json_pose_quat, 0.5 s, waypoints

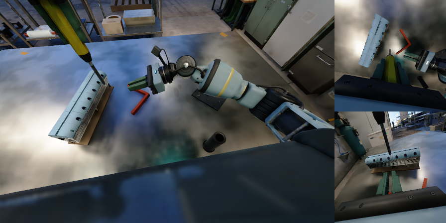R 530 70 892, 1 96 -27, 100 -2 -5, 10. L 547 168 1065, -1 -1 -100, 0 -100 1, 30. Base. Camera 209 -12 1205, 51 -9 -85, -17 -99 0
{"right": {"position": [0.530, 0.070, 0.892], "rotation": [0.436, -0.581, -0.546, -0.418], "gripper": 0.010}, "left": {"position": [0.547, 0.168, 1.065], "rotation": [0.006, 1.000, -0.002, -0.003], "gripper": 0.030}, "base": [0.000, 0.000, 0.000]}

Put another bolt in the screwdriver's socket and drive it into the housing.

{"right": {"position": [0.519, -0.042, 0.860], "rotation": [0.334, -0.719, -0.550, -0.263]}, "left": {"position": [0.575, 0.244, 1.051], "rotation": [0.004, 1.000, 0.002, -0.002], "gripper": 0.000}}
